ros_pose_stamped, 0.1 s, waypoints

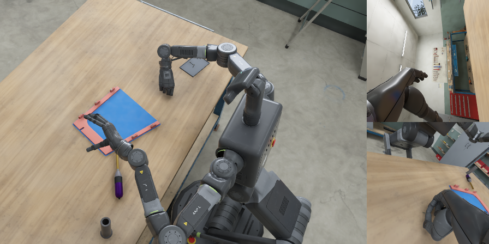R 496 -258 -5, -7 1 -100, -57 82 4, 0, tips 17 42 106, 19 52 107, 6 45 66, -10 42 58, -21 41 53. L 558 334 327, 88 33 -33, -46 75 -48, 96, tips 15 12 123, 21 -106 124, 4 -107 125, -13 -107 121, -27 -101 104. Base. Camera 1 1030 1631, 17 -57 -80, -89 -44 12
right_pose: {position: {x: 0.4957, y: -0.2580, z: -0.0053}, orientation: {x: 0.302, y: -0.953, z: -0.013, w: 0.031}}
right_gripper: {position: 0.0000}
right_thumb: {thumb_x: 0.0172, thumb_y: 0.0417, thumb_z: 0.1056}
right_index: {index_x: 0.0193, index_y: 0.0518, index_z: 0.1068}
right_middle: {middle_x: 0.0063, middle_y: 0.0446, middle_z: 0.0659}
right_ring: {ring_x: -0.0101, ring_y: 0.0419, ring_z: 0.0584}
right_little: {little_x: -0.0210, little_y: 0.0407, little_z: 0.0532}
left_pose: {position: {x: 0.5580, y: 0.3344, z: 0.3269}, orientation: {x: -0.351, y: 0.737, z: -0.050, w: 0.576}}
left_gripper: {position: 0.0960}
left_thumb: {thumb_x: 0.0152, thumb_y: 0.0124, thumb_z: 0.1230}
left_index: {index_x: 0.0213, index_y: -0.1057, index_z: 0.1242}
left_middle: {middle_x: 0.0038, middle_y: -0.1067, middle_z: 0.1254}
left_ring: {ring_x: -0.0126, ring_y: -0.1067, ring_z: 0.1215}
left_little: {little_x: -0.0273, little_y: -0.1014, little_z: 0.1038}
base: {forward: 0.0000, left: 0.0000, turn_left: 0.000}

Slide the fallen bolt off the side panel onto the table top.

right_pose: {position: {x: 0.4955, y: -0.2594, z: -0.0066}, orientation: {x: 0.304, y: -0.952, z: -0.012, w: 0.033}}
right_gripper: {position: 0.0001}
right_thumb: {thumb_x: 0.0176, thumb_y: 0.0431, thumb_z: 0.1037}
right_index: {index_x: 0.0196, index_y: 0.0499, index_z: 0.1064}
right_ring: {ring_x: -0.0104, ring_y: 0.0427, ring_z: 0.0574}
right_little: {little_x: -0.0209, little_y: 0.0413, little_z: 0.0529}
left_pose: {position: {x: 0.5584, y: 0.3347, z: 0.3266}, orientation: {x: -0.353, y: 0.740, z: -0.052, w: 0.570}}
left_thumb: {thumb_x: 0.0154, thumb_y: 0.0117, thumb_z: 0.1227}
left_index: {index_x: 0.0214, index_y: -0.1057, index_z: 0.1244}
left_middle: {middle_x: 0.0044, middle_y: -0.1068, middle_z: 0.1252}
left_ring: {ring_x: -0.0127, ring_y: -0.1064, ring_z: 0.1213}
left_little: {little_x: -0.0286, little_y: -0.1048, little_z: 0.1024}
base: {forward: 0.0001, left: 0.0000, turn_left: 0.000}
